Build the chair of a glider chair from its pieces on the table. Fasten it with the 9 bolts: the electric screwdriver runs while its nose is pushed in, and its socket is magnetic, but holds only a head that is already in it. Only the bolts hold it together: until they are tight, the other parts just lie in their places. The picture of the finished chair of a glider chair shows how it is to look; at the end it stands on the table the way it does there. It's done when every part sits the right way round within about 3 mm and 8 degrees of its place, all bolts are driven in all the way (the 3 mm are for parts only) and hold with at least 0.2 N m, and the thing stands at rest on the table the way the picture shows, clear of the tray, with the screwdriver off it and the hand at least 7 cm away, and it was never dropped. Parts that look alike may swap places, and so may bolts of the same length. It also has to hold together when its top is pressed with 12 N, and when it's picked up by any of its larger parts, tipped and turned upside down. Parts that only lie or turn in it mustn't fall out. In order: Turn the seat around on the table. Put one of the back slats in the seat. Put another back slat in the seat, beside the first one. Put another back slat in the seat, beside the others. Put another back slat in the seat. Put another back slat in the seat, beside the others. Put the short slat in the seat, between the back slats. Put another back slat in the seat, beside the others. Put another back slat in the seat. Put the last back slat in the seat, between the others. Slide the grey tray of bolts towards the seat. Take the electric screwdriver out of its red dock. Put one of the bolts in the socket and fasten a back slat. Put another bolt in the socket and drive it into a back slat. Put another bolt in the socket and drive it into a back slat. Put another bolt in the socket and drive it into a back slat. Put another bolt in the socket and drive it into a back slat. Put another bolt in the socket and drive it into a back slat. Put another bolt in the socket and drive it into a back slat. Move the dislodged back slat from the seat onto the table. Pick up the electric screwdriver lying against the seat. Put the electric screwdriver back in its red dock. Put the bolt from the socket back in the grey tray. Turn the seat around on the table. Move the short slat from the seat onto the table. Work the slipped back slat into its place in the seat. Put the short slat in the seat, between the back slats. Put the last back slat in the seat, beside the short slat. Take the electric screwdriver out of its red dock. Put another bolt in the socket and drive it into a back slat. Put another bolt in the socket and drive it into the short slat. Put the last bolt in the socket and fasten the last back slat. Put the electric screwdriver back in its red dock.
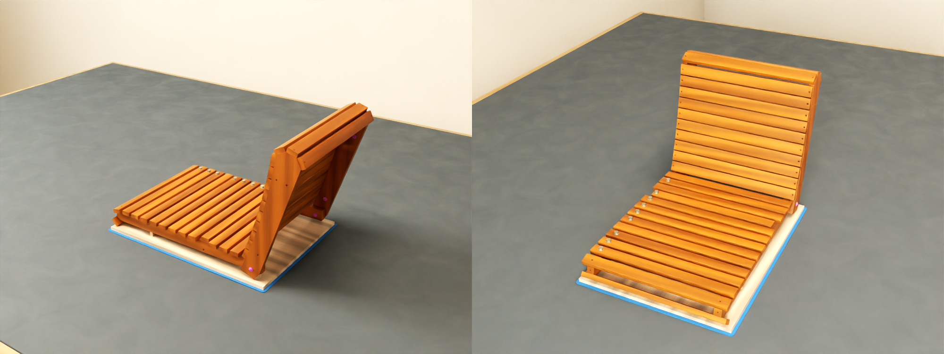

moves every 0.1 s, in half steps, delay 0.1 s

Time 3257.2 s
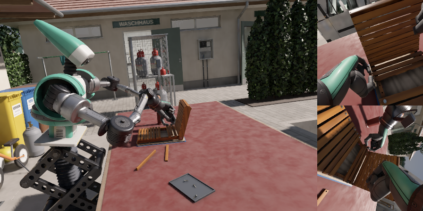C513 R514593539558578478521511597000t521544580i518546624m506543574r490540566l478538560e459569447 L511614581509592463401505490002t518466606i519443608m507455563r490457556l478458551e415543641

hold
hold
hold
hold
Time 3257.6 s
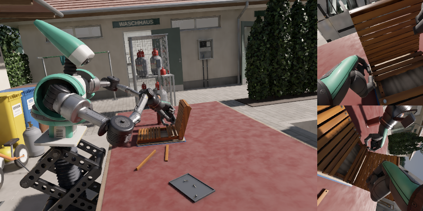C513 R514593539558578478521511597000t521544580i518546624m506543574r490540566l478538560e459569447 L511614581509592463401505490002t518466606i519443608m507455563r490457556l478458551e415543641

hold
hold
hold
hold
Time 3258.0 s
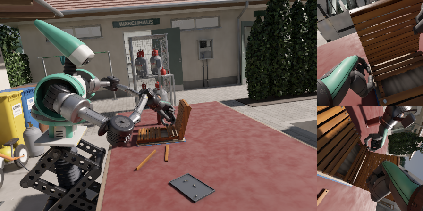C513 R514593539558578478521511597000t521544580i518546624m506543574r490540566l478538560e459569447 L511614581509592463401505490002t518466606i519443608m507455563r490457556l478458551e415543641

hold
hold
hold
hold
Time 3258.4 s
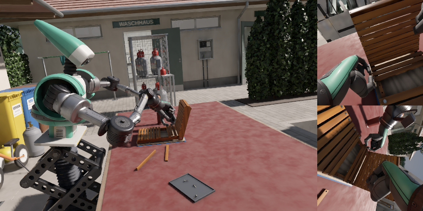C513 R514593539558578478521511597000t521544580i518546624m506543574r490540566l478538560e459569447 L511614581509592463401505490002t518466606i519443608m507455563r490457556l478458551e415543641

hold
hold
hold
hold
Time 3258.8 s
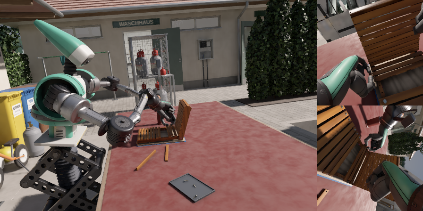C513 R514593539558578478521511597000t521544580i518546624m506543574r490540566l478538560e459569447 L511614581509592463401505490002t518466606i519443608m507455563r490457556l478458551e415543641

hold
hold
hold
hold
